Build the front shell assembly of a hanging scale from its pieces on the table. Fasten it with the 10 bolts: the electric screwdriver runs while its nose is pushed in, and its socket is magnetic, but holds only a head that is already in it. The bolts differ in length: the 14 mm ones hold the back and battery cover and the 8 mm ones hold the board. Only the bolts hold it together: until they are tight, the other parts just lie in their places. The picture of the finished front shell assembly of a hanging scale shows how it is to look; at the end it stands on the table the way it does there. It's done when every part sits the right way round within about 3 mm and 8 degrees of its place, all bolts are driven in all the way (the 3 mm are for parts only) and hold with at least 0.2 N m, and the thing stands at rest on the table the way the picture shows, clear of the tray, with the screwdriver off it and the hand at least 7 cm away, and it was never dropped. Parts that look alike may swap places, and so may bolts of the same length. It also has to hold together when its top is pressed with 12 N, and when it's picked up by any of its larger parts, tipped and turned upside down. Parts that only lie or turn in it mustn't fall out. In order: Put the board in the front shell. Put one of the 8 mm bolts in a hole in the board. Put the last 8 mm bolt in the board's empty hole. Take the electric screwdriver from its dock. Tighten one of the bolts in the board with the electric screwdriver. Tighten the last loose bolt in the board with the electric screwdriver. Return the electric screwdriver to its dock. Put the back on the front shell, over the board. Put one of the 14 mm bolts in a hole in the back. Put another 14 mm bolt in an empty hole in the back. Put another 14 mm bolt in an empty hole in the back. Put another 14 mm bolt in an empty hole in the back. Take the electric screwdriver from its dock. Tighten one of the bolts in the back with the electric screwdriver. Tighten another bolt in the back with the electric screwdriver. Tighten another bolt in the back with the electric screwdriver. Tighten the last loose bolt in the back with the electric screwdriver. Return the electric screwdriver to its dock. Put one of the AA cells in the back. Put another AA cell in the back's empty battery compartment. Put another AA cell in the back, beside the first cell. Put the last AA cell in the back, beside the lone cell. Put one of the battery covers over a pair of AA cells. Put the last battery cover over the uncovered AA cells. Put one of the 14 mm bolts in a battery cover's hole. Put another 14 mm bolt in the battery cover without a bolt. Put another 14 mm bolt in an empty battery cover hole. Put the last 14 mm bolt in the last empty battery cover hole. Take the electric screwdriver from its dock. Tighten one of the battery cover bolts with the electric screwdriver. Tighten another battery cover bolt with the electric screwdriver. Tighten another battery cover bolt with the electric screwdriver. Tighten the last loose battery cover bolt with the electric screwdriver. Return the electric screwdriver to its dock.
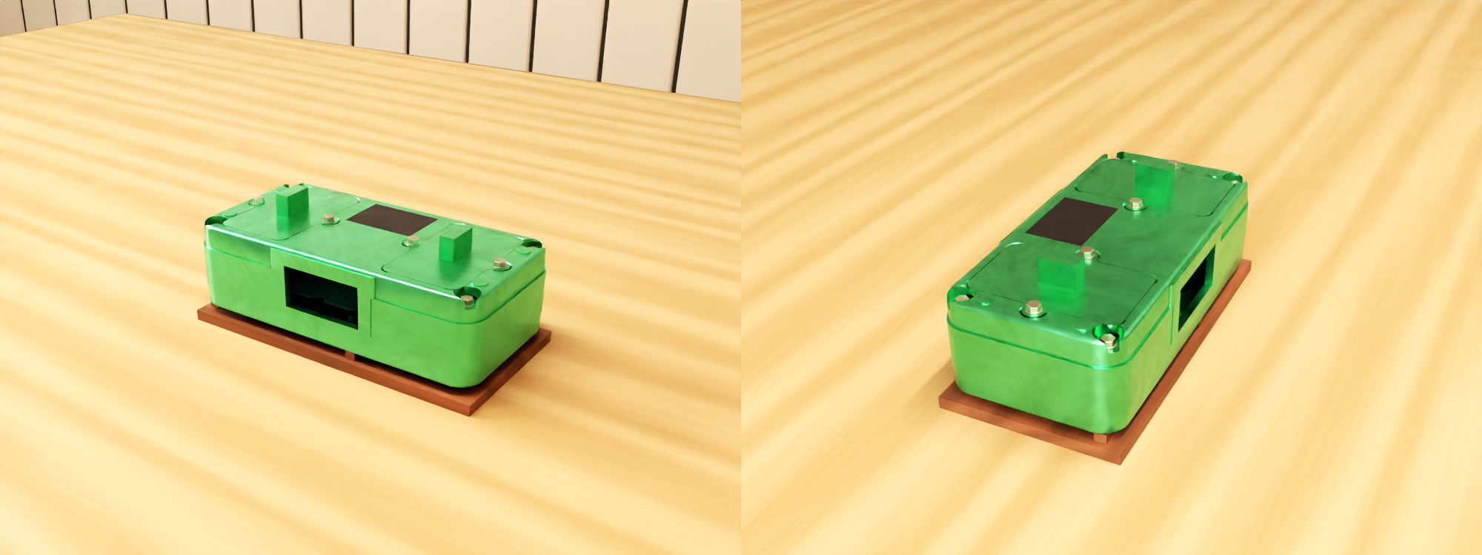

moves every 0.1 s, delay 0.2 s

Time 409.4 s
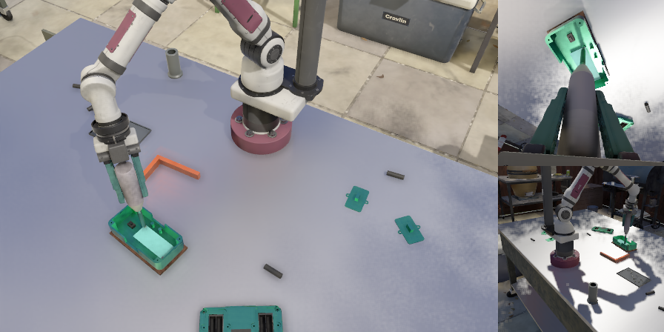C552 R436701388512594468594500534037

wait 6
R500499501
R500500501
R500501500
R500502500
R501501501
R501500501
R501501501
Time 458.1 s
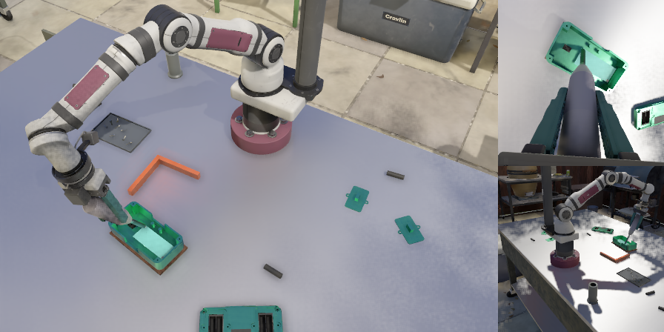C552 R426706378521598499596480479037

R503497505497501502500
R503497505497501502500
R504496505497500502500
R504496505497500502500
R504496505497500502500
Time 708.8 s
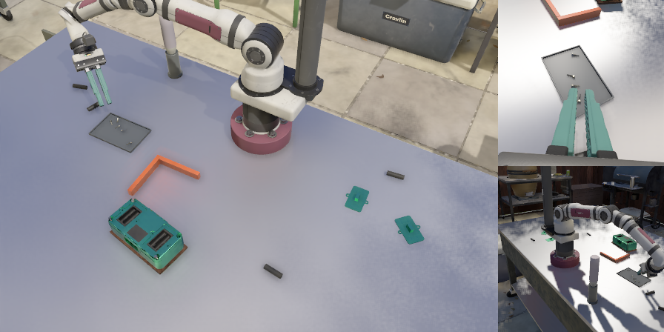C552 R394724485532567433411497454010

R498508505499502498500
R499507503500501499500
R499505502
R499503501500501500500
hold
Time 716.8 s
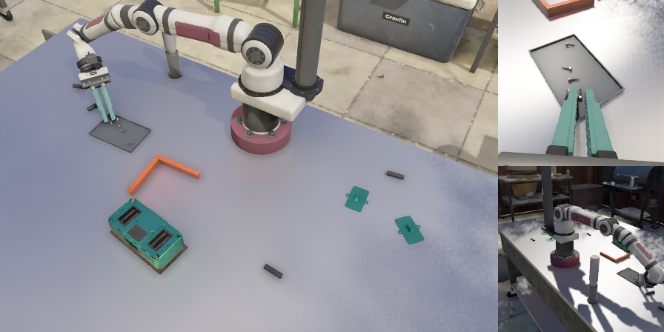C552 R396736480533564430409500458007

hold
hold
hold
hold
hold
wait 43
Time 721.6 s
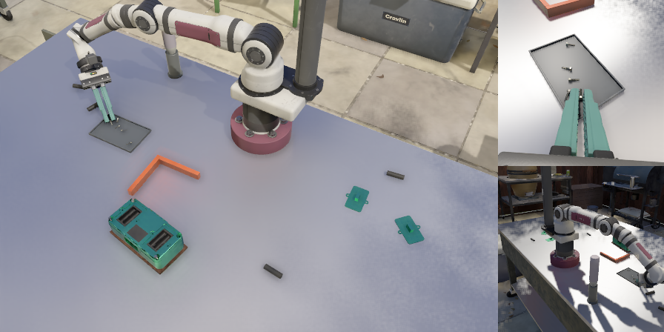C552 R396736480533564431409500458006

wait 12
R500499500
R500495500
R500488500
R501482499501499501500
R504476493504496504500
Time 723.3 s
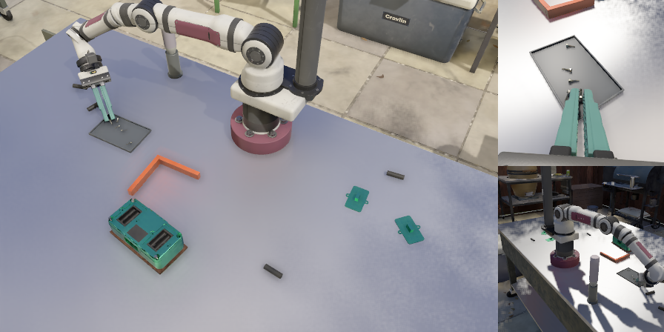C552 R396734480533564431409500458006

R509472486508493507500
R514473477513490510500
R518478470516488513500
R522484464518487514500
R524489462518487513500
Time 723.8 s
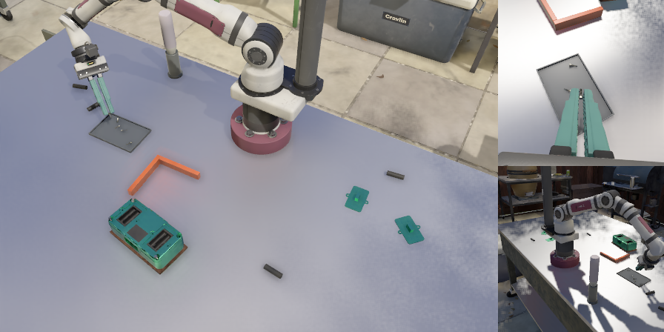C552 R401721471529581448416495445006

R524492460517487512500
R525494458516488512500
R526495457515489512500
R526496457514489511500
R526497457512489511500
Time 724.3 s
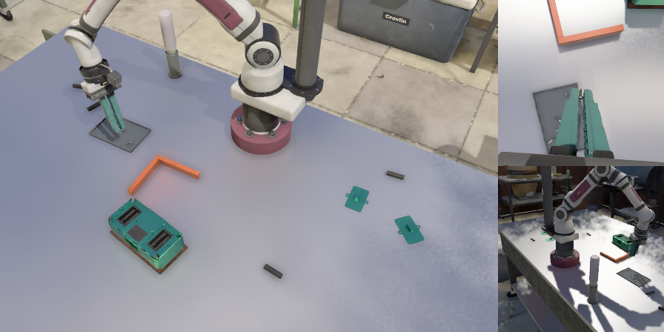C552 R415717449514597482432497427006

R526497457510489510500
R526497456509490510500
R526497456508490510500
R526496456507489510500
R527496456506488510500
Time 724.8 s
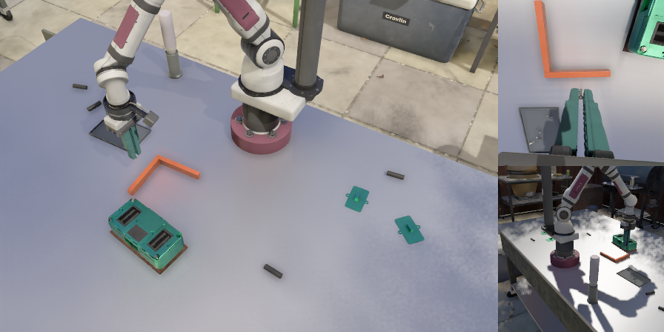C552 R429716426494600504448501415006

R527497456505488511500
R527498455504488511500
R527498454503487511500
R528497453502485511500
R527498455502485512500
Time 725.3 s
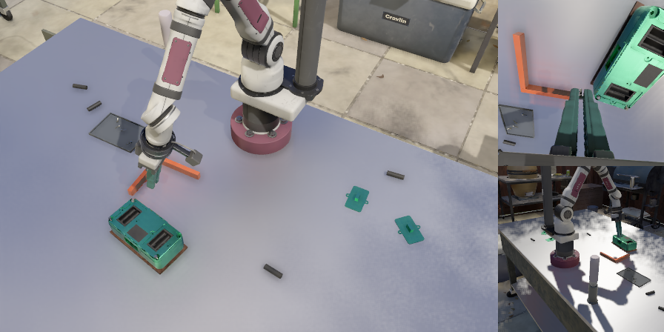C552 R443714403471595511468501405006

R525501457501485512500
R522505463501487511500
R518509471500490508500
R512513480499493505500
R506515488499496502500
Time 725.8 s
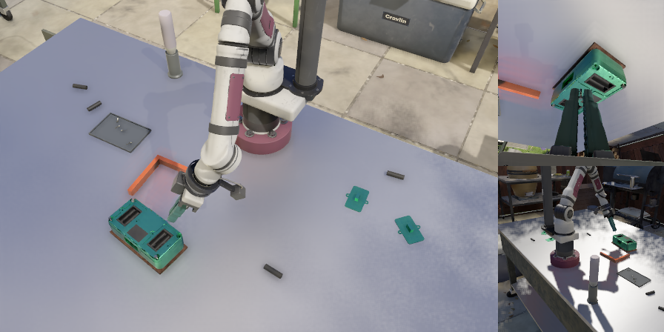C552 R456715382450587505491501400006

R503515494
R502513498
R501509500
hold
hold
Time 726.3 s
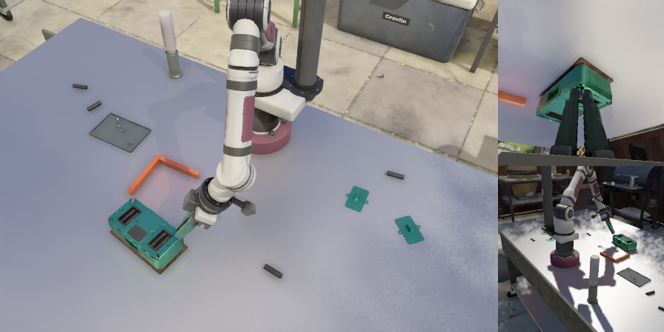C552 R458722379448586503495500400006

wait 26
R501501500
R501502501
R500502501
R500502500
R500502500
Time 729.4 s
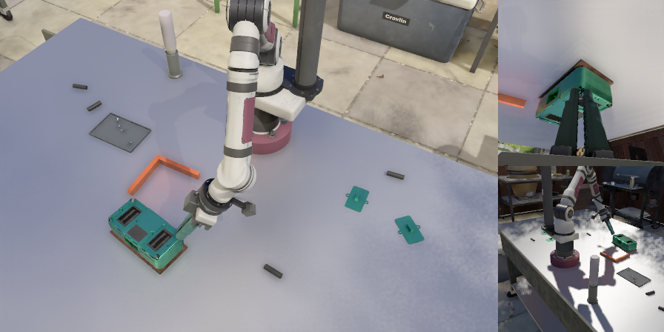C552 R458723379449586503495500400006

R500502500
hold
hold
hold
hold
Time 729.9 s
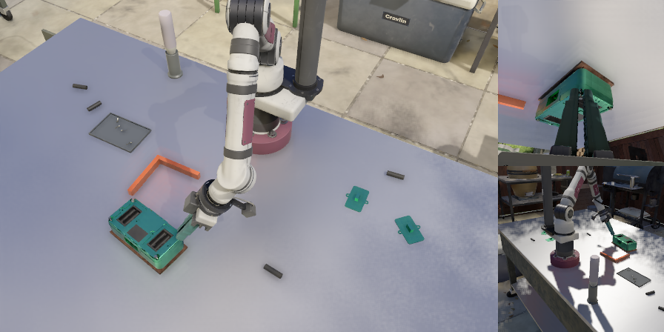C552 R458723379449586503495500400006

hold
hold
hold
hold
hold
hold
hold
hold
R500501500
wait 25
R500500500500500500504
hold
hold
hold
hold
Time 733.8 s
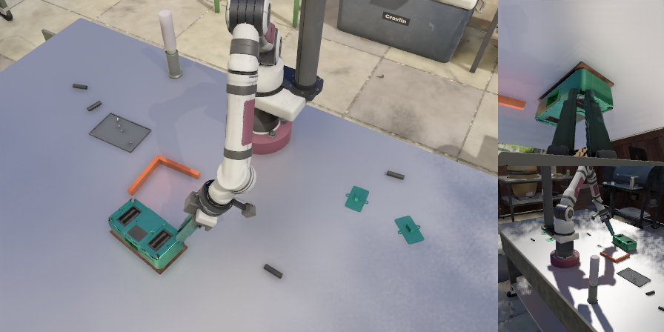C552 R458724379449586503495500400010

hold
hold
hold
hold
hold
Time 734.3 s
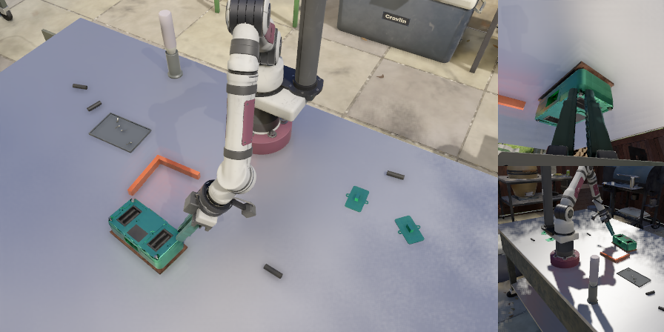C552 R458724379449586503495500400010

hold
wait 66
R500497500
R500493500
R500486501
R499479502500501500500
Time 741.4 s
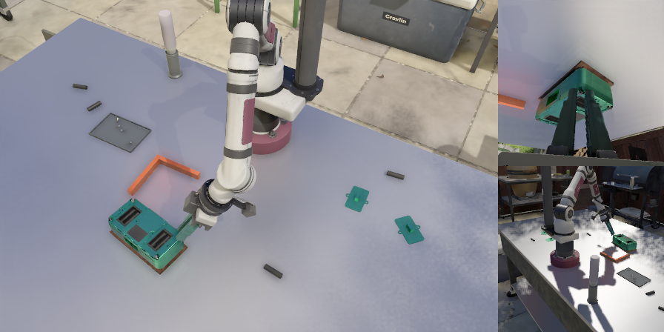C552 R458722379449586502495500400010

R497470505499505499500
R493462510497509498500
R489460519496512496500
R486461527495515495540
R484466535495517495540
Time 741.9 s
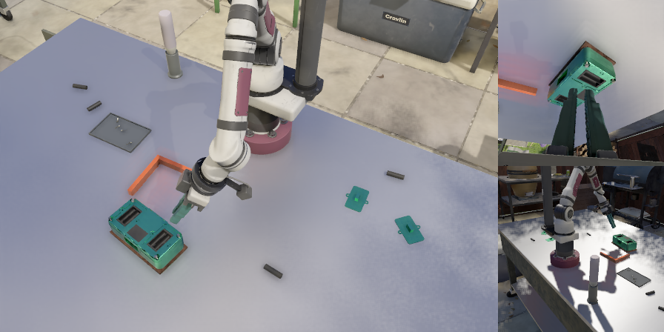C552 R455705384452588504483496401010

R482471542496518496540
R483476546497519496533
R484480548497519496500
R484483549497519496500
R485486550498519496500
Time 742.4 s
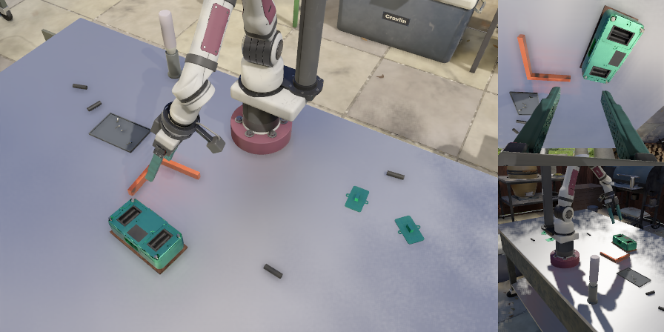C552 R446690406463592509452489413062

R486488551499519496500
R487489553499519496500
R488489554499519497500
R488490553500519497500
R488491554501519497500
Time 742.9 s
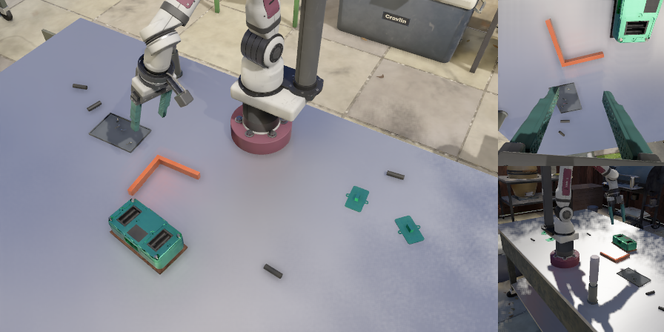C552 R439683434475596514425490435062

R489491554501519497500
R491492553502519498500
R492493554502519498500
R493494554503519498500
R493494554503520498500
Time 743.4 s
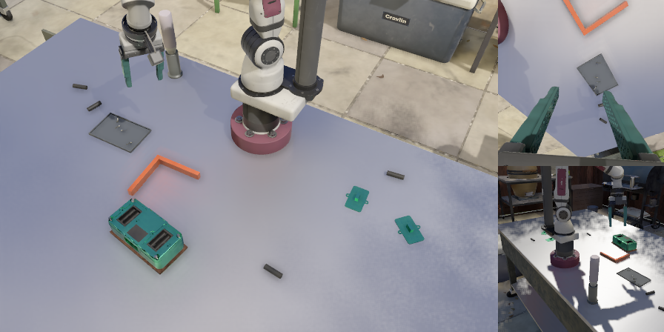C552 R433679462487597519407494464062

R494494554503520498500
R495494554504519498500
R496496555505519498500
R497497556505519498500
R499497556505519499500
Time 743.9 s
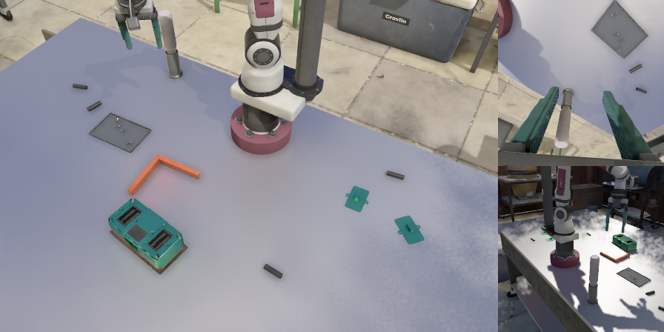C552 R430676491499597524400499499062

R500498555505519499500
R501500553506517499500
R503503549506516499500
R504506539505512499500
R505509530504508499500
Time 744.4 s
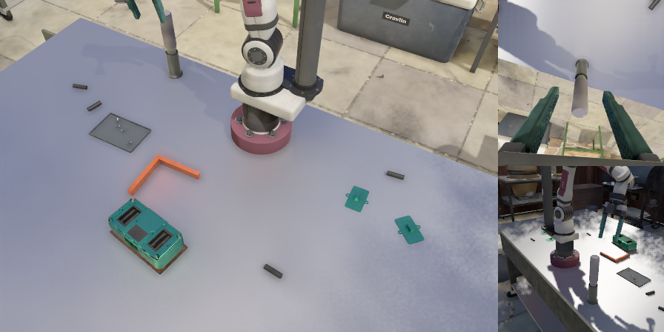C552 R431676519510595529405501532062

R504512521503504500500
R503514514502502500500
R502513509
R502511505
R501507502
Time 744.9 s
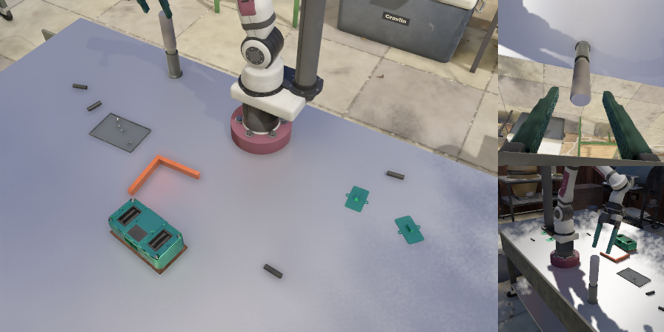C552 R433682530514594531408501540062

R500502501
hold
hold
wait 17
R500503502
R501508503
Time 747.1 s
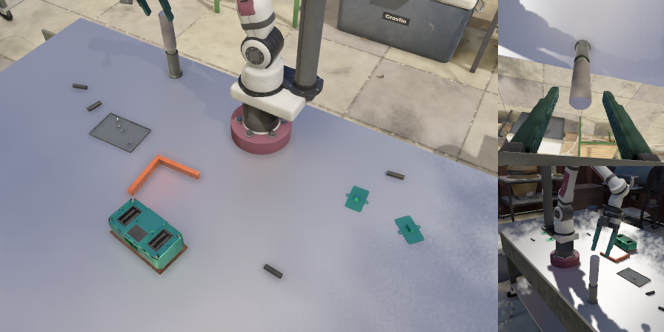C552 R433684531514594531408500539062

R503515506
R504523509
R504527510
R504527510500500500500
R504524509
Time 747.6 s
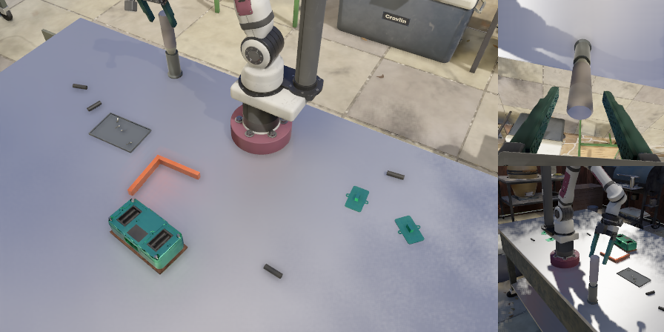C552 R434693534514594531408501540062

R503521507
R502518505
R502514504
R502512504
R502510503
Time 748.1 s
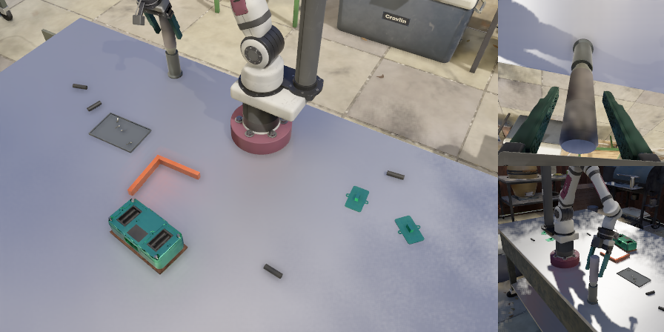C552 R436704538514594531408501540062

R501506502
R500502501
hold
hold
R500500500499500500460
R500500500499500500460
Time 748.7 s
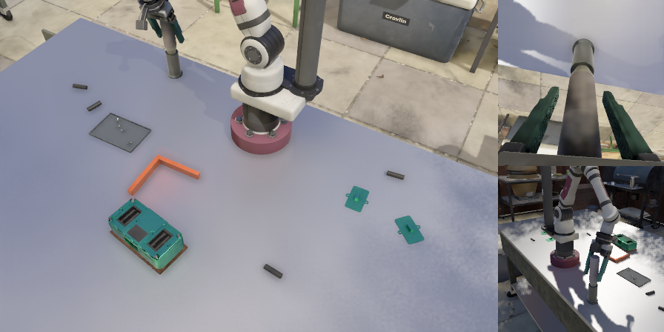C552 R436707539514594531408500539062

R500500500500500500460
R500499500501500500460
R500499500500500500490
R500500500500500500490
R500500500500500500490
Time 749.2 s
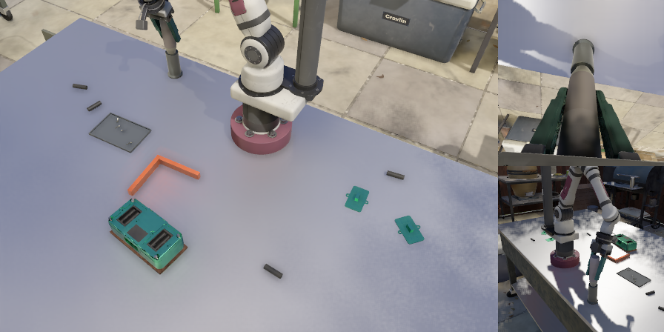C552 R436707539514594531408501540038

hold
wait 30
R500498500
R500493500
R500486500
R500481500
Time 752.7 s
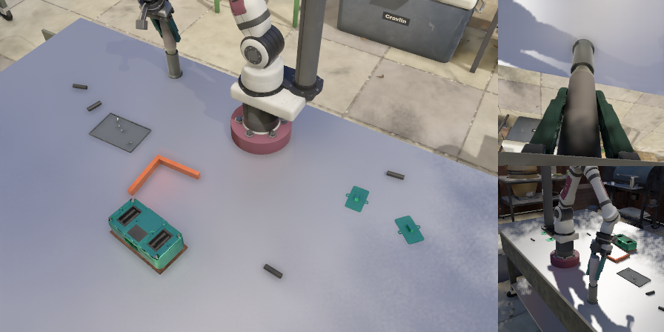C552 R437706539514594531408501539038

R500475500
R500465500
R499457498
R498453494500499499500
R496457485499496499500
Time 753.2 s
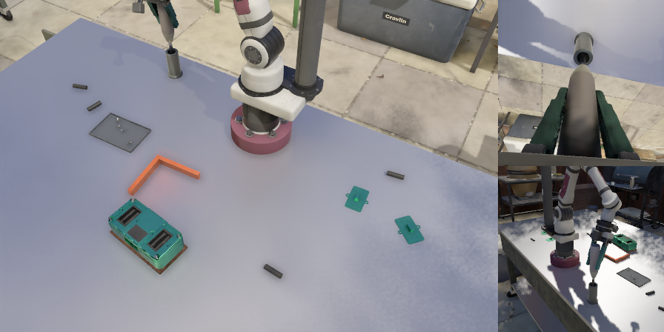C552 R436690538514594531408500539037

R494472469498491500500
R492486456498487500500
R491495449497484500500
R492500447496483500500
R493502446496483500500
